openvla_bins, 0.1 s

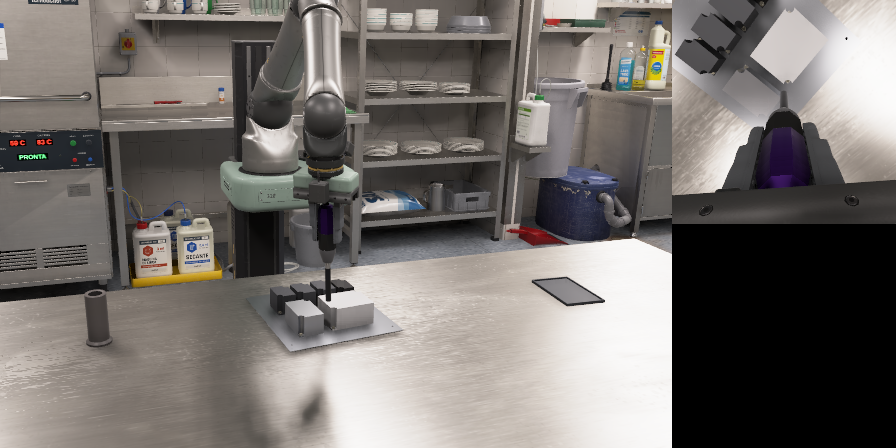R -17 20 1274, 1 93 37, 94 12 -33, 31. Base. Camera 595, 2 -96 -29

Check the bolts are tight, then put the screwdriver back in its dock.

128 129 125 128 128 128 0 128 128 128
